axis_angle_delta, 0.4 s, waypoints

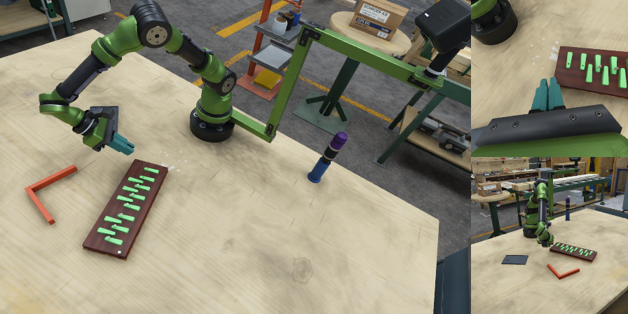R 313 -94 825, -45 52 -73, 76 66 0, 6. Camera 654 378 1460, -62 -24 -74, -53 83 18

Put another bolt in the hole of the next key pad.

position: 1.8 5.6 0.8; rotation: 0.61 0.33 -0.72 34.2; gripper: 0.0
